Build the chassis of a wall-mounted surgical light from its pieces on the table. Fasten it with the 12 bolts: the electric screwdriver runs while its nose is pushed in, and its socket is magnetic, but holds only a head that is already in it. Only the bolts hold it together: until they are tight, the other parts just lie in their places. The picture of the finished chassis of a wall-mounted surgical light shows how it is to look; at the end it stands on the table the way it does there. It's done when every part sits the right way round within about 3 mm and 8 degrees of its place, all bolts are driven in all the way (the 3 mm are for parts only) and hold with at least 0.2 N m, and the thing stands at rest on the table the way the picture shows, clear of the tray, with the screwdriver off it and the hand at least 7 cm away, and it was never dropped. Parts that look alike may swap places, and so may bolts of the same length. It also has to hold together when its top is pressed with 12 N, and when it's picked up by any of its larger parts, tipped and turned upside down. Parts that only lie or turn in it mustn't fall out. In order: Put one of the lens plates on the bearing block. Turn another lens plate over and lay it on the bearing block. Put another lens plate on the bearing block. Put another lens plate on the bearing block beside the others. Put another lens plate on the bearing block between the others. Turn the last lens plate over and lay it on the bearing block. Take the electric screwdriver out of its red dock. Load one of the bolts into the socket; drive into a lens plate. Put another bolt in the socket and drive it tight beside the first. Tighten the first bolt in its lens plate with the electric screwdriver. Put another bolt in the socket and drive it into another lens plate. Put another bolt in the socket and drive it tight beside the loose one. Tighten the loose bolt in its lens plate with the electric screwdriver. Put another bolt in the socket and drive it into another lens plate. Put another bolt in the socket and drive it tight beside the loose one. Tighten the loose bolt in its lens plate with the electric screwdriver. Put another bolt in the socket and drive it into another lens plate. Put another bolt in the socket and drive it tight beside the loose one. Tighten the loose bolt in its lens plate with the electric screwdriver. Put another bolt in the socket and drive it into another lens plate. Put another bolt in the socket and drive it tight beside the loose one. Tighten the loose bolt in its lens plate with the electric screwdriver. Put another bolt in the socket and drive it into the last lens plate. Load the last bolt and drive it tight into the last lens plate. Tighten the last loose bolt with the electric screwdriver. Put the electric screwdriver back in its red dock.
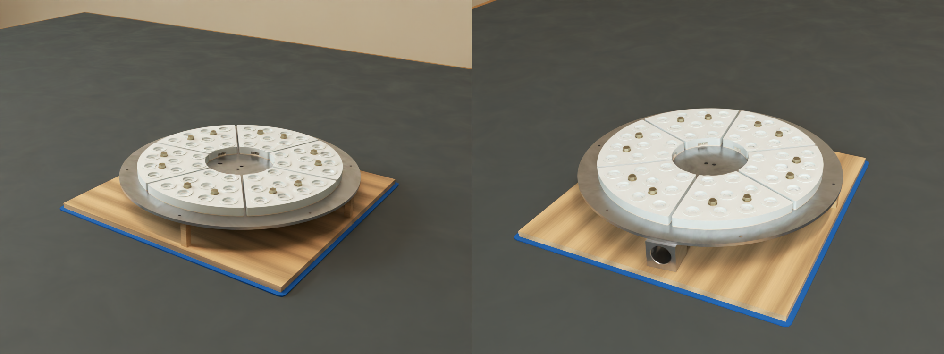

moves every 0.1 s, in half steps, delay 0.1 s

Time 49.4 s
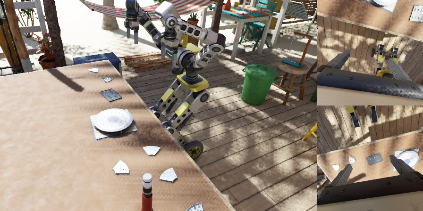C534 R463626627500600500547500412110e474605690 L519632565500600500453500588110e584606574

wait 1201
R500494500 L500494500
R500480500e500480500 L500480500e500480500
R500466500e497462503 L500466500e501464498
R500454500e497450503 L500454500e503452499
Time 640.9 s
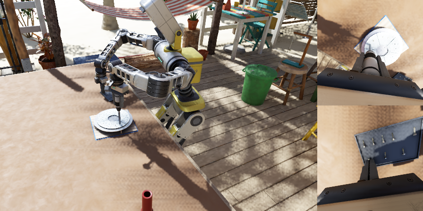C534 R412715613500600500559500419001e442633672 L455675515500600500418500558033e505615463

hold
hold
hold
hold
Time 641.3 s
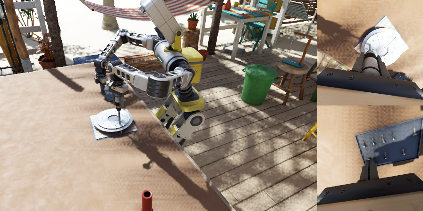C534 R412715613500600500559500419001e442633672 L455675515500600500418500558033e505615463

L500502500
L500500500
L500498500
L500498500
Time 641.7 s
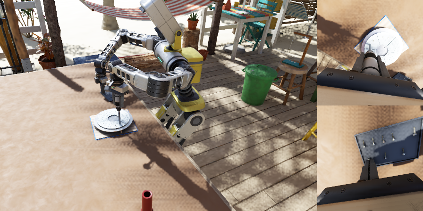C534 R412715613500600500559500419001e442633672 L455674515500600500418500558033e505615463

hold
hold
hold
hold
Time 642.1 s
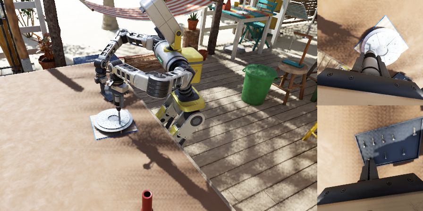C534 R412715613500600500559500419001e442633672 L455674515500600500418500558033e505615463

hold
hold
hold
hold
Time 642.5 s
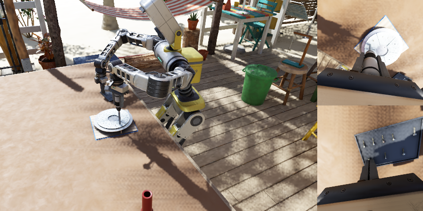C534 R412715613500600500559500419001e442633672 L455674515500600500418500558033e505615463

hold
hold
hold
hold
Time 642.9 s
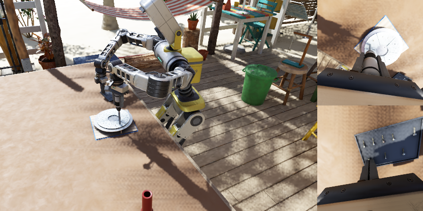C534 R412715613500600500559500419001e442633672 L455674515500600500418500558033e505615463

hold
R500500500
R500496500 L499500502
R503490497496504499500 L499504502
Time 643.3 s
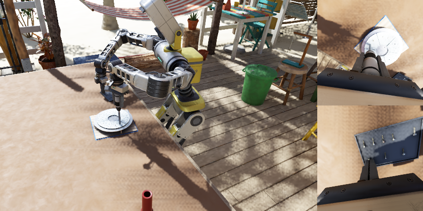C534 R412715613500600500559500419001e442633672 L455674515500600500418500558033e505615463

R505486491493510497500 L500508500
R511486483488518493500 L500510500
R514486475482526486500 L500510500
R519484467476534480500
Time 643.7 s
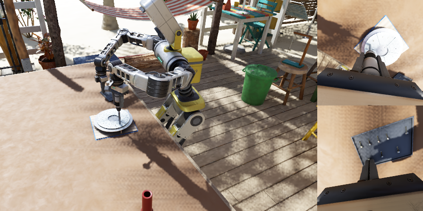C534 R414712610504600493550492414001e444633674 L455675515500600500418500558033e504615463

R524484460473542475500 L500508500
R531484454470550467500
R533484448466556461500
R534484446465556457500
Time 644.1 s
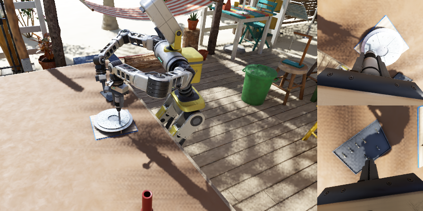C534 R420709601518593468514465407001e446637678 L455675515500600500418500558033e504615463

R534482445467552451500e509520510 L500508500
R534482446471550446500
R531482448473546442500
R530480449475542437500
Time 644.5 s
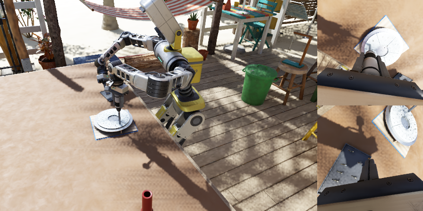C534 R427705589532572438461450422001e448642679 L455675515500600500418500558033e504615463

R532478450476536435500 L500508500
R530478449477532433500
R530478449478528434500
R528482451483520440500
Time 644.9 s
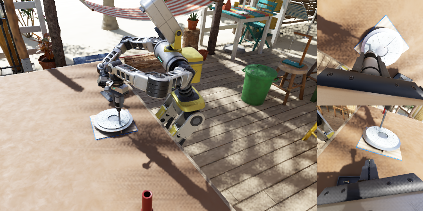C534 R434700578541541418422469446001e449651678 L455675515500600500418500558033e504615463

R527484453485514449500e496530481 L500508500
R523488457489512462500
R521492461492508471500
R517494466495504481500
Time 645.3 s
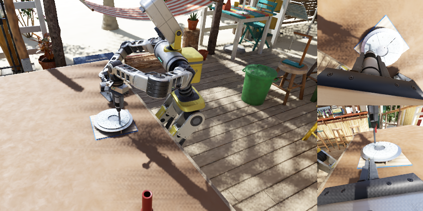C534 R439697568541517411410495457001e448658674 L455676515500600500418500558033e504615463

R513496473497502490500
R509498482 L500508500
R504500489
R502500494500500500500
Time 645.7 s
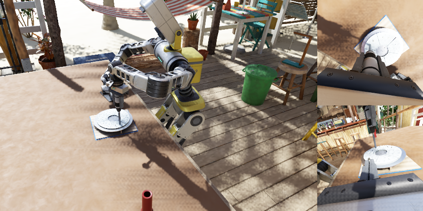C534 R442696563541513410409500458001e448659671 L455676515500600500418500558033e504615463

R501500498
hold
L500508500
hold
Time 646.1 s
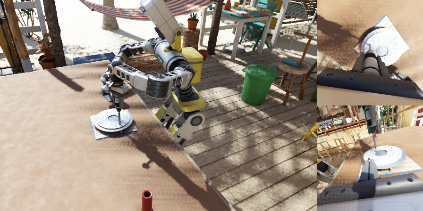C534 R442696562541513410409500458001e448660671 L455676515500600500418501558033e504615463

hold
hold
hold
hold
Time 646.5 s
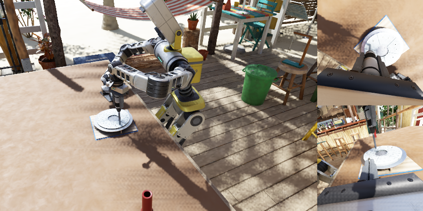C534 R442696562541513410409500458001e448660671 L455676515500600500418500557033e504615463

hold
hold
hold
hold
